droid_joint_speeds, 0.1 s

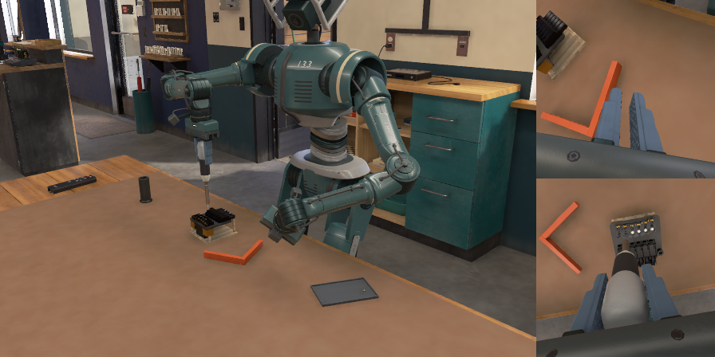R joints 82 28 -81 106 85 -97 76, 413 -68 263, -1 0 -100, 2 -100 0, 35. L joints 23 47 -41 87 104 -84 38, 359 193 90, -32 -72 -61, -48 68 -55, 11. Torso joints 461. Base. Camera 1211 1233 722, -59 -74 -33, -77 63 -3

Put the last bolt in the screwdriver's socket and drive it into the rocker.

[-0.08, 0.01, -0.06, -0.02, -0.10, 0.07, -0.03, 1.00, -0.13, 0.27, 0.06, 0.20, -0.22, 0.08, -0.62, 0.90, 0.000, 0.000, 0.000, 0.00]
